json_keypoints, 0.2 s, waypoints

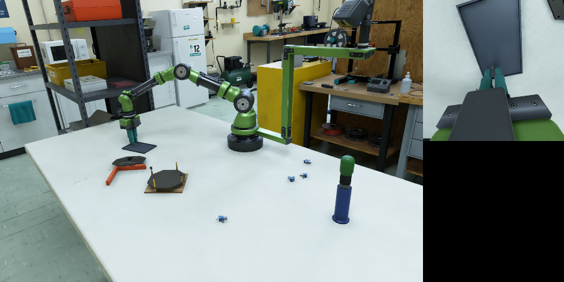R 382 -417 27, 0 0 -100, 95 31 0, 11. Camera 946 965 590, -56 -73 -38, -77 63 -6
{"arm": {"points": [382.1, -417.6, 147.1, 367.4, -422.3, 27.1, 396.6, -412.6, 27.1]}}

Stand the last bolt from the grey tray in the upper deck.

{"arm": {"points": [382.4, -417.1, 137.6, 367.4, -422.2, 17.7, 396.7, -412.5, 17.5]}}
